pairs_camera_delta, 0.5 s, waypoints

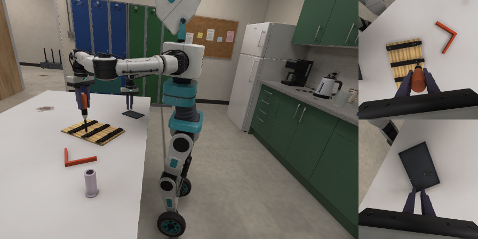R -400 -94 1490, -11 91 39, -85 12 -51, 17. L -515 -72 999, -11 91 40, -39 33 -86, 35. Base. Camera 578, 11 -91 -40

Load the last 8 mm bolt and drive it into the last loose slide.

R: position x=+0 y=+2 z=+1 rotation rx=+0.2 ry=-0.1 rz=+0.2 grip=-5 | L: position x=+0 y=+2 z=+1 rotation rx=-0.1 ry=+0.0 rz=-0.1 grip=-10 | base forward=+0 left=+0 turn_left=+0.0
